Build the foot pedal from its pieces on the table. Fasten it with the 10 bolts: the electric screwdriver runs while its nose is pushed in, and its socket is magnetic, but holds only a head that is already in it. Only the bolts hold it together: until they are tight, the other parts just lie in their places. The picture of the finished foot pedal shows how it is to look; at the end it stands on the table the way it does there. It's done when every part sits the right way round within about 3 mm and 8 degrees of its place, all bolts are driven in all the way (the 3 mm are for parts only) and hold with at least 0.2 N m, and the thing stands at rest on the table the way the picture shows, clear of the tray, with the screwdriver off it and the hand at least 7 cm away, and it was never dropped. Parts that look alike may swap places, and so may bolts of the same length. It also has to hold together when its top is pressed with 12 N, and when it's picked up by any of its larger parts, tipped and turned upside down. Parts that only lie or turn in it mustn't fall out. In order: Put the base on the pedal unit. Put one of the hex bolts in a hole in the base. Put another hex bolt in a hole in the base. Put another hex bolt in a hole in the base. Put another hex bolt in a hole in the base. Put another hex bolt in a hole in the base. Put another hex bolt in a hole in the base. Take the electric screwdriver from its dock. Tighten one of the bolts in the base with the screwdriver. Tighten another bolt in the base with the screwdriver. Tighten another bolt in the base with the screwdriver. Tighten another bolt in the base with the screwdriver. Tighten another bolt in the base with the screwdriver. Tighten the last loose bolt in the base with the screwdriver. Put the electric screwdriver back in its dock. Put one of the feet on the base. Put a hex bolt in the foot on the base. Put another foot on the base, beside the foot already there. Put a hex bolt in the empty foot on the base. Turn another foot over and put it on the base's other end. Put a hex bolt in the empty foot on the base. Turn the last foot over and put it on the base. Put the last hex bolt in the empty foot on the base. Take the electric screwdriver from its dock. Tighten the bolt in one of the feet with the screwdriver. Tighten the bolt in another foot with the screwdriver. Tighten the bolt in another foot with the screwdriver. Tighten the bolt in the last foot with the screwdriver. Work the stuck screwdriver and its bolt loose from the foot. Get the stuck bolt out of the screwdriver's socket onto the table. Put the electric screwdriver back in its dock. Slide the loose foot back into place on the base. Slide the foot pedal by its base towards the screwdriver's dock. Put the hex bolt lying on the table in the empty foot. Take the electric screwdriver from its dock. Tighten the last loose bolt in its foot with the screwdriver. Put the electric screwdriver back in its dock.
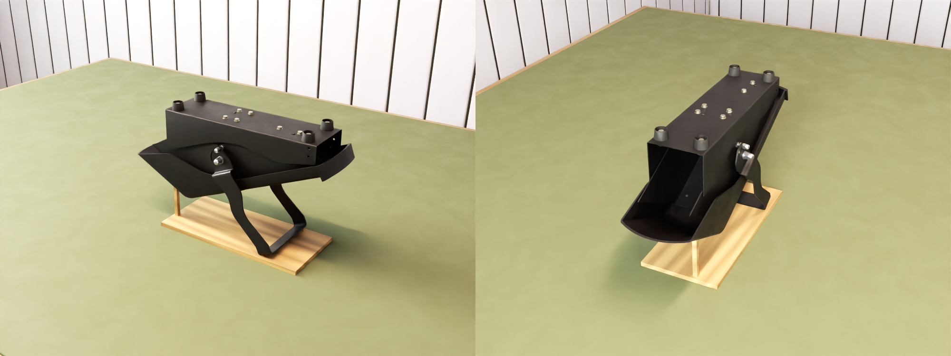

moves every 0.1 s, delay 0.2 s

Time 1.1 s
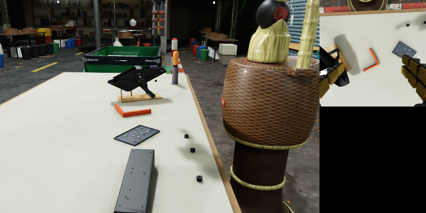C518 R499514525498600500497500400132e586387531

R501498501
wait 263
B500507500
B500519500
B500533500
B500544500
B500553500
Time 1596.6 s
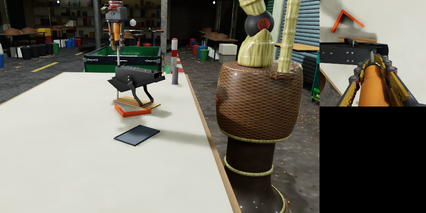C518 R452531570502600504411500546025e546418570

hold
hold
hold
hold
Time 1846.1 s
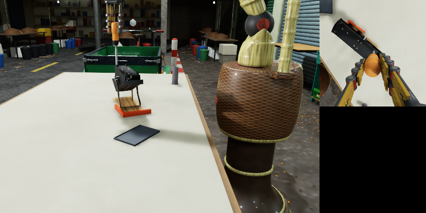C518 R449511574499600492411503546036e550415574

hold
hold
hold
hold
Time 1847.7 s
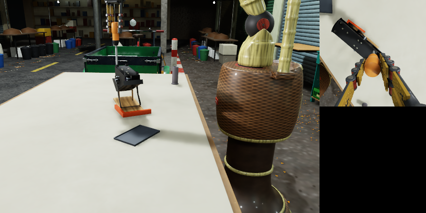C518 R449511574499600493411502546036e550415574

R502501500
R502501501
R501502502
R501502502
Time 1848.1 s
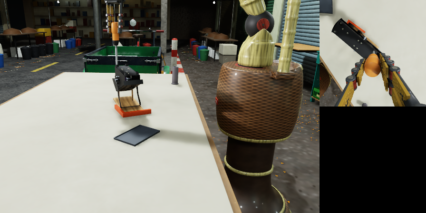C518 R449511575499600492411503546036e550415574

R501503501
R501503500
hold
hold
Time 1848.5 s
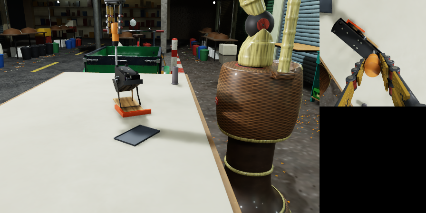C518 R448512576499600492411503546036e549415575

hold
hold
hold
hold
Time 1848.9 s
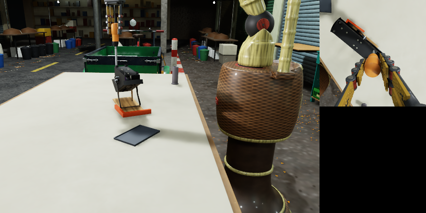C518 R448512576499600492411503546036e549415575

hold
hold
hold
hold
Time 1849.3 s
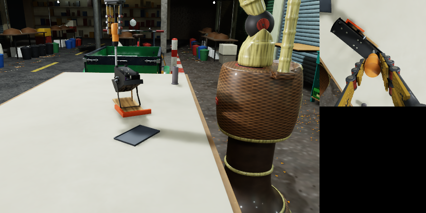C518 R448512576499600493411503546036e549415575

hold
hold
hold
hold
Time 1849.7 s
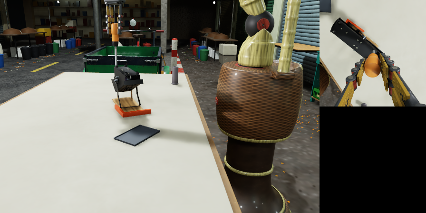C518 R448512576499600493411503546036e549415575

hold
hold
hold
hold
